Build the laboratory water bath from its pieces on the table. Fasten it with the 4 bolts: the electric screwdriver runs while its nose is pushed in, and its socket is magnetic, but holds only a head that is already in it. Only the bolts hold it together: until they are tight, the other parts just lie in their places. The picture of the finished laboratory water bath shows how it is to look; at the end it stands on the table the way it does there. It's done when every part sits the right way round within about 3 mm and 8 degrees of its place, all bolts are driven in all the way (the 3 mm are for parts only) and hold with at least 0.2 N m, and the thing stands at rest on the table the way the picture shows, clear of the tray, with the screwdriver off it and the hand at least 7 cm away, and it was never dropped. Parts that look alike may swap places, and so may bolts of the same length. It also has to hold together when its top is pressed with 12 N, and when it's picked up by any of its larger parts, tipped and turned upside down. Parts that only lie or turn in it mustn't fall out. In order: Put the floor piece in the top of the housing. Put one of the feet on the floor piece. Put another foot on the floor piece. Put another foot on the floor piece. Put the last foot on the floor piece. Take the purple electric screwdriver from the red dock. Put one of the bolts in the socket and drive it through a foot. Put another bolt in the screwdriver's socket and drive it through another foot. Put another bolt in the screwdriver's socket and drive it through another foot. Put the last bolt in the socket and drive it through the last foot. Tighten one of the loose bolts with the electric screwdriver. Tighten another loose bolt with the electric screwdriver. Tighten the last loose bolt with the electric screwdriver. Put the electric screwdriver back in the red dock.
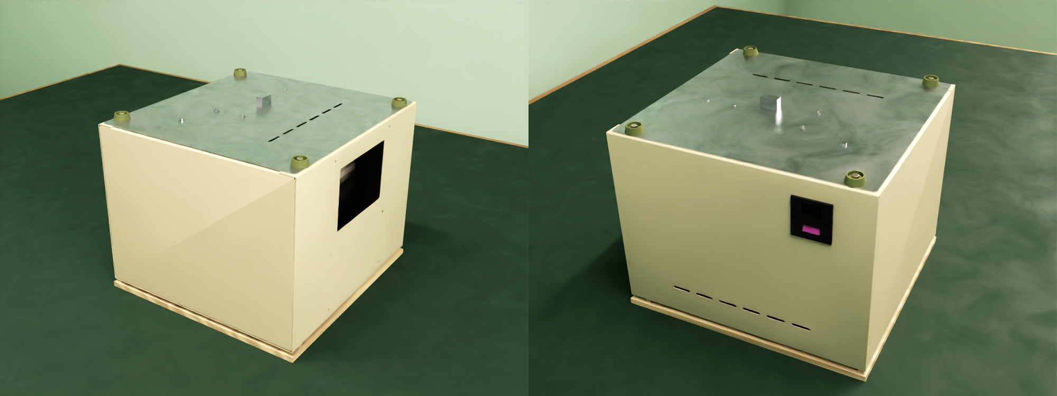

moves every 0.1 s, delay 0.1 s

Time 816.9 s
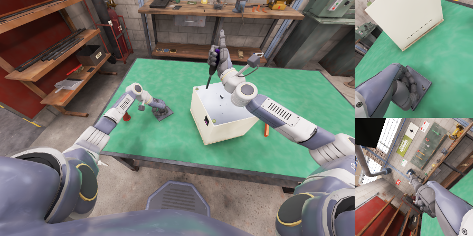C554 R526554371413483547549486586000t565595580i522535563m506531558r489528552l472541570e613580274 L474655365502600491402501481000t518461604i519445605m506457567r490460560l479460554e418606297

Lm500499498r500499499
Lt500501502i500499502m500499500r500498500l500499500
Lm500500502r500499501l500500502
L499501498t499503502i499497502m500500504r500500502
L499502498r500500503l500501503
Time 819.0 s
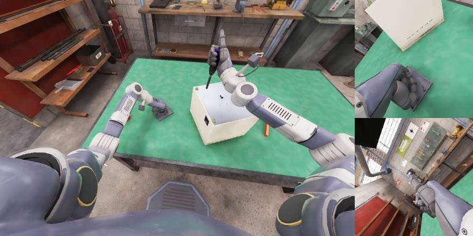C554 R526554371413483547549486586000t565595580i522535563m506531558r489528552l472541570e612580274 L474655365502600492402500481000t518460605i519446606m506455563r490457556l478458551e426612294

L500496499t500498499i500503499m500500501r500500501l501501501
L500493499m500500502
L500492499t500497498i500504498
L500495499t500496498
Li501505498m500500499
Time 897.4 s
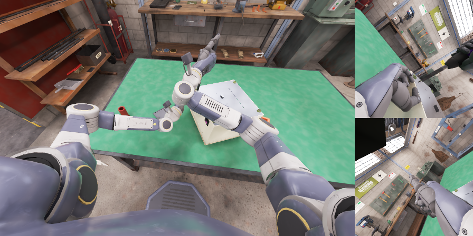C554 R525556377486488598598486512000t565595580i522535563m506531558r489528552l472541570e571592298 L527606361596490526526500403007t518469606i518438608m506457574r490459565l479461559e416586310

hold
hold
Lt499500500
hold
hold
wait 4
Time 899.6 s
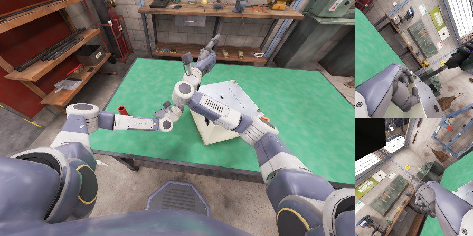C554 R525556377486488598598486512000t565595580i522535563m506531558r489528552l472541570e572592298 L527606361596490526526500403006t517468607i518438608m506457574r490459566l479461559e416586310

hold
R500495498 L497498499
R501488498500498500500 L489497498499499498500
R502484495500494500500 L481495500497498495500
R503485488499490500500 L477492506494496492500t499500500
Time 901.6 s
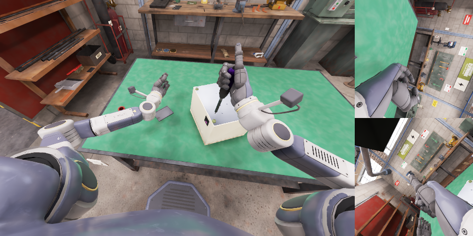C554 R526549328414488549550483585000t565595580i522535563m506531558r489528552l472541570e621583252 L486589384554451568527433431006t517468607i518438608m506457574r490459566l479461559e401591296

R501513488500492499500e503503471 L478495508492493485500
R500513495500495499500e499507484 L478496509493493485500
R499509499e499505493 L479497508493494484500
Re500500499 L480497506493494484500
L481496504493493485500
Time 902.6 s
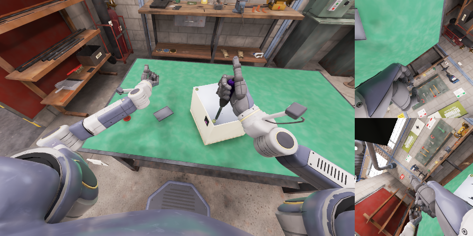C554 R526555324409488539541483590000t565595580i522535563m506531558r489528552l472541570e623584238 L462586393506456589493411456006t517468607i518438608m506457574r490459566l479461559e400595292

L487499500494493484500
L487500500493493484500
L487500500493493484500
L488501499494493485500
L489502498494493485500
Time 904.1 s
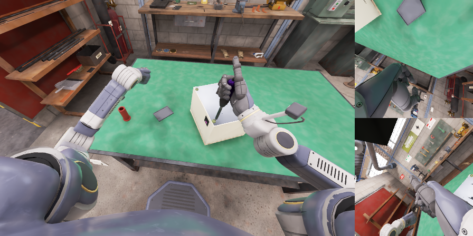C554 R526555324409488539541483590000t565595580i522535563m506531558r489528552l472541570e623584238 L446592389451513586432432472006t517468607i518438608m506457574r490459566l479461559e406600293

L502501491493492485500
L503501491493492485500
L503501491493493485500
L504501489493493485500
L506500488493492485500
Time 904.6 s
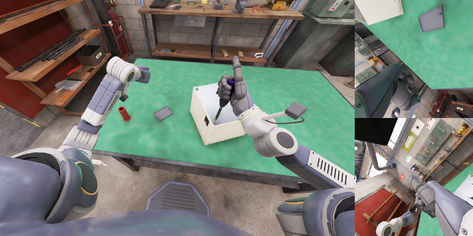C554 R526555324409488539541483590000t565595580i522535563m506531558r489528552l472541570e623584238 L448594384447539575419450469006t517468607i518438608m506457574r490459566l479461559e410601296

L508500488493492486500
L509500487492492486500
L509499486492492485500
L509498486492493485500
L510498485491493486500
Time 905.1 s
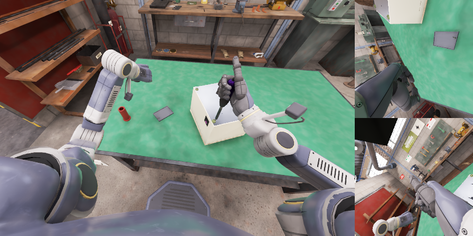C554 R526555324409488539541483590000t565595580i522535563m506531558r489528552l472541570e623584238 L453595377451564560413468463006t517468607i518438608m506457574r490459566l479461559e414602298

L511497484491492486500
L513496484491492486500
L514495483491493486500
L515494482490493487500
L516493482490493487500
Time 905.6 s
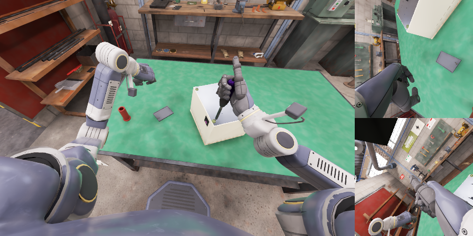C554 R526555324409488539541483590000t565595580i522535563m506531558r489528552l472541570e623584238 L460594367464584540412484455006t517468607i518438608m506457574r490459566l479461559e419602301

L517492482490493487500
L517492480489493487500e504495507
L517492479488493487500e496491506
L516491479488494487500e491489505
L517490479489494488500e490488504
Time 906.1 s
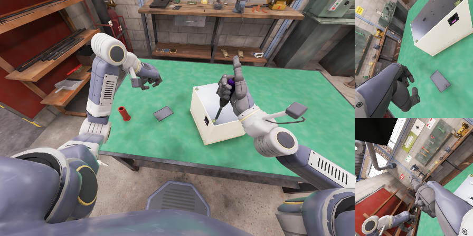C554 R526555324409488539541483590000t565595580i522535563m506531558r489528552l472541570e623584238 L470590356483597518416495445006t517468607i518438608m506457574r490459566l479461559e421599305

L517489479489494488500e490487503
L516489480489494489500e490488502
L512491483490495490500e491491501
L509493487493497493500e493494501
L507495490495498495500e495495501
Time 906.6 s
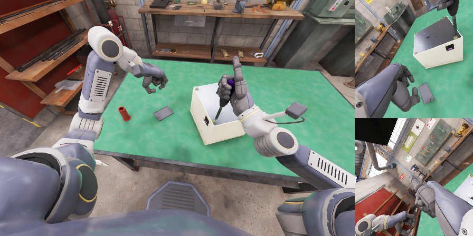C554 R526555324409488539541483590000t565595580i522535563m506531558r489528552l472541570e623584238 L479585345501600497422499437006t517468607i518438608m506457574r490459566l479461559e416593306

L504497494497499497500
hold
hold
hold
hold
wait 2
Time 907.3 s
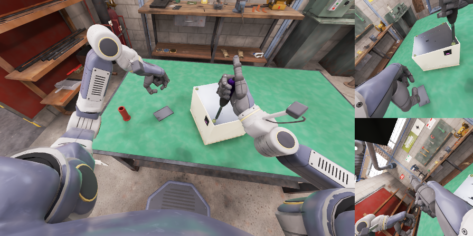C554 R526555324409488539541483590000t565595580i522535563m506531558r489528552l472541570e623584238 L481584344505600494423500437006t517468607i518438608m506457574r490459566l479461559e415592306

hold
hold
hold
hold
hold
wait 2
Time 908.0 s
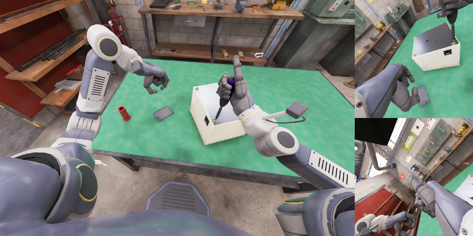C554 R526555324409488539541483590000t565595580i522535563m506531558r489528552l472541570e623584238 L481584344505600494423500437006t517468607i518438608m506457574r490459566l479461559e415592306

hold
hold
hold
hold
hold
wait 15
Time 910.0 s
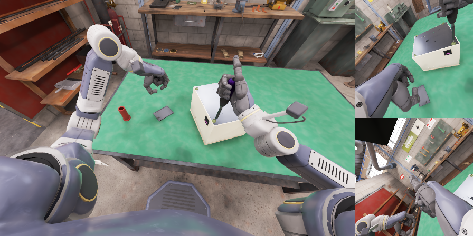C554 R526555324409488539541483590000t565595580i522535563m506531558r489528552l472541570e623584238 L481584344505600494423500437006t517468607i518438608m506457574r490459566l479461559e415592306

hold
hold
hold
hold
hold
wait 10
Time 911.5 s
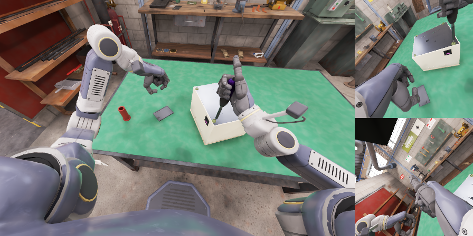C554 R526555324409488539541483590000t565595580i522535563m506531558r489528552l472541570e623584238 L481584344505600494423500437006t517468607i518438608m506457574r490459566l479461559e415592306

hold
hold
hold
hold
hold
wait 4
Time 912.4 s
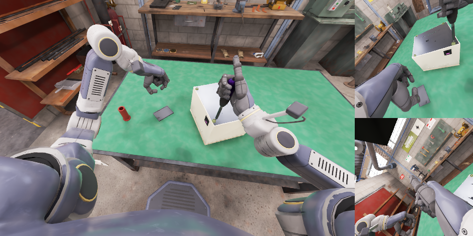C554 R526555324409488539541483590000t565595580i522535563m506531558r489528552l472541570e623584238 L481584344505600494423500437006t517468607i518438608m506457574r490459566l479461559e415592306

hold
hold
hold
hold
hold
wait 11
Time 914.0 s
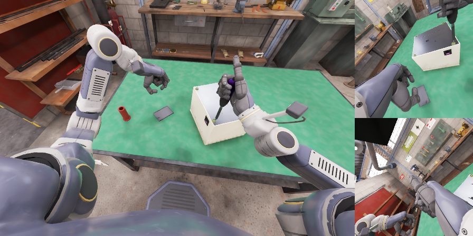C554 R526555324409488539541483590000t565595580i522535563m506531558r489528552l472541570e623584238 L481584344505600494423500437006t517468607i518438608m506457574r490459566l479461559e415592306

hold
hold
hold
hold
hold
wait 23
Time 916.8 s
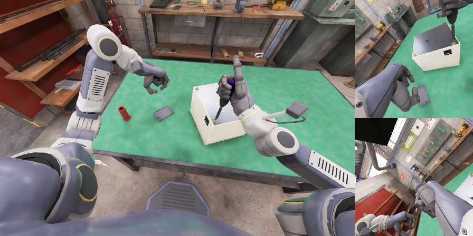C554 R526555324409488539541483590000t565595580i522535563m506531558r489528552l472541570e623584238 L481584344505600494423500437006t517468607i518438608m506457574r490459566l479461559e415592306

hold
hold
hold
hold
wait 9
R500501498e500499499
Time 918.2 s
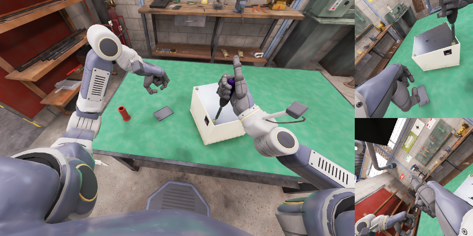C554 R526555324409488539541483590000t565595580i522535563m506531558r489528552l472541570e623584238 L481584344505600494423500437006t517468607i518438608m506457574r490459566l479461559e415592306

R500502498e500498498
R498502499e501495503
R497500501e502493508
R497500500e502495507
R499500499500500499500e501498503
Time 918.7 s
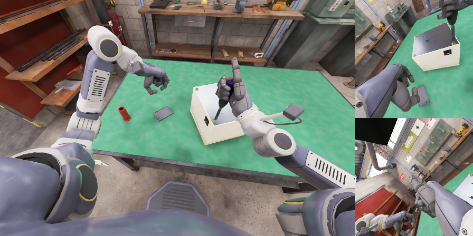C554 R525556324409488539541482590000t565595580i522535563m506531558r489528552l472541570e623583239 L481585344505600494423500437006t517468607i518438608m506457574r490459566l479461559e415592306

R500501499e500499501
R500501499e500499500
Re500499500
Re500499501
Re501498502
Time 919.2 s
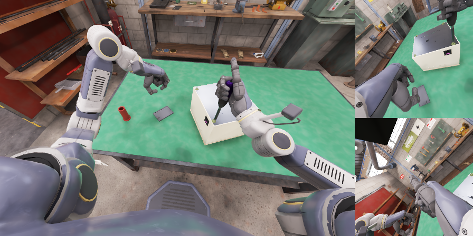C554 R525557324409488539541482590000t565595580i522535563m506531558r489528552l472541570e623584239 L481584344505600494423500437006t517468607i518438608m506457574r490459566l479461559e415592306

Re501497502
Re501497501
Re500498501
Re501498501
Re501498501
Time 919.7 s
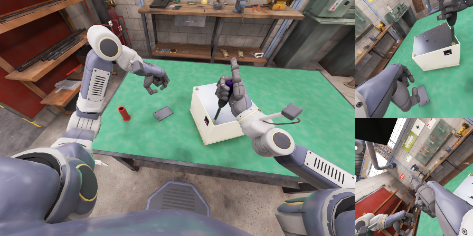C554 R525557324409488539541482590000t565595580i522535563m506531558r489528552l472541570e623584239 L481584344505600494423500437006t517468607i518438608m506457574r490459566l479461559e415592306

Re501497502
Re501497502
Re501498501
Re500498501
Re501498501
Re501498501
Re501497501
Re501497501
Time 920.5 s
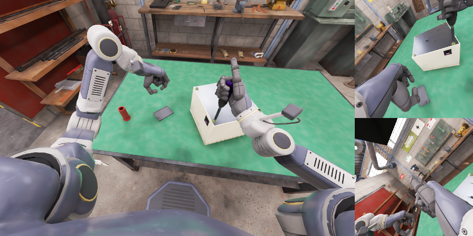C554 R525557324409488539541482590000t565595580i522535563m506531558r489528552l472541570e623584239 L481584344505600494423500437006t517468607i518438608m506457574r490459566l479461559e415592306

Re501498502
Re501498502
Re501497501
Re501497501
Re501498501
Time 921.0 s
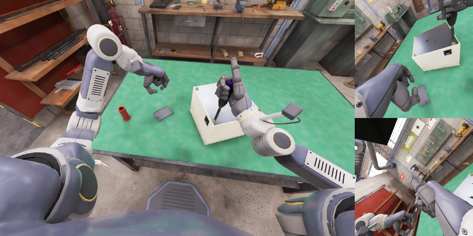C554 R525556324409488539541482590000t565595580i522535563m506531558r489528552l472541570e623583239 L481584344505600494423500437006t517468607i518438608m506457574r490459566l479461559e415592306

Re501498502
R499500499e500498502
R498500499e500498502
Re500499502
R499501498e501500501
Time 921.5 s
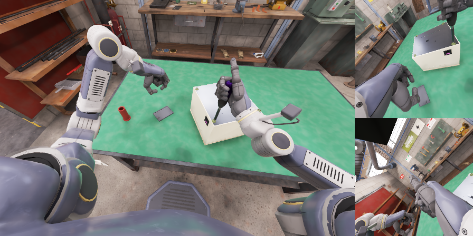C554 R525557324409488539541482590000t565595580i522535563m506531558r489528552l472541570e623584239 L481584344505600494423500437006t517468607i518438608m506457574r490459566l479461559e415592306

Re501499501
Re501498501
R500500499e500499500
R500501499e500500500
R500501499e500500500
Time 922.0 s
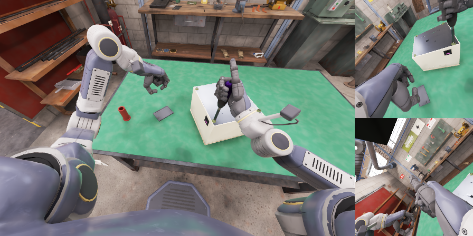C554 R525557324409488539541482590000t565595580i522535563m506531558r489528552l472541570e622585239 L481584344505600494423500437006t517468607i518438608m506457574r490459566l479461559e415592306

R500501499e500500500
R500502499e499501500 L500499499
R500499499
hold
hold
